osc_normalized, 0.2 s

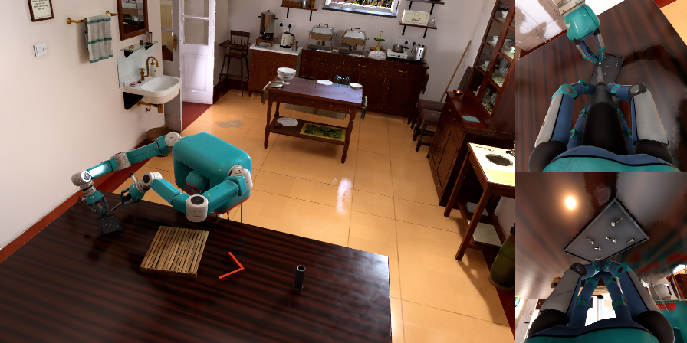R 539 -223 829, -24 44 -87, -92 19 35, 0, tips 0 -6 124, 6 0 124, 0 5 123, -5 0 123. L 472 -101 947, 33 -61 -72, -69 -67 25, 22, tips 0 20 122, 19 0 123, 0 -16 121, -16 0 122. Base. Camera 1261 1415 2069, -66 -57 -49, -69 72 8

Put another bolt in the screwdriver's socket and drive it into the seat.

[0.000, 0.000, 0.000, 0.000, 0.000, 0.000, 1.00, 0.000, 0.000, 0.000, 0.000, 0.000, 0.000, 0.000, 0.000, 0.000, 0.000, 0.000, 0.000, -0.002, -0.002, -0.010, -0.072, 0.126, 0.146, 0.88, 0.000, 0.000, 0.000, 0.000, 0.000, 0.000, 0.000, 0.000, 0.000, 0.000, 0.000, 0.006, 0.000, 0.000, 0.000]
